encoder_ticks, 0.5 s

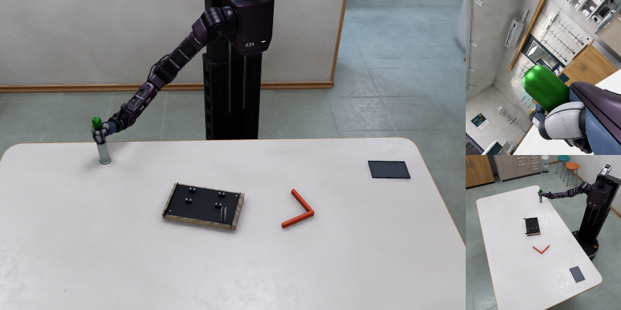R joints -25 36 46 60 37 26 95, 245 -716 159, 96 -27 9, -28 -95 13, 0, tips 29 54 86, 17 31 57, 5 30 57, -8 26 54, -18 26 51. Torso joints 688. Base. Camera 1737 -859 1328, -68 32 -66, 42 91 1
1764,2457,2575,2732,2463,2338,3126,0,29,54,86,17,31,57,5,30,57,-8,26,54,-18,26,51,688,0,0,2048

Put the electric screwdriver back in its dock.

1766,2459,2572,2725,2463,2348,3130,74,15,-5,105,19,85,106,3,86,105,-11,82,103,-24,72,90,688,0,0,2048
